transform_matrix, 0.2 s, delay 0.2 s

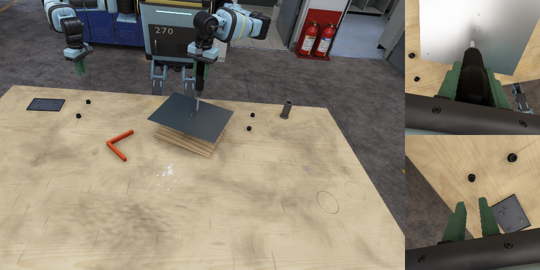R 401 -405 177, 0 0 -100, 95 -31 0, 20. L 557 136 291, -1 0 -100, -44 -90 0, 33. Base. Camera 1556 76 837, -75 7 -65, 2 100 10
right matrix: 0.314 0.949 0.000 0.401 0.949 -0.314 -0.001 -0.405 -0.001 0.001 -1.000 0.177; gripper: 0.020
left matrix: 0.900 -0.435 -0.009 0.557 -0.435 -0.900 0.002 0.136 -0.009 0.002 -1.000 0.291; gripper: 0.033
base: 0.000 0.000 0.000

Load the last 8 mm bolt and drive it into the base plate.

right matrix: 0.314 0.950 0.001 0.401 0.950 -0.314 -0.001 -0.405 -0.001 0.001 -1.000 0.177
left matrix: 0.900 -0.435 -0.008 0.556 -0.435 -0.900 0.002 0.137 -0.008 0.002 -1.000 0.290; gripper: 0.000
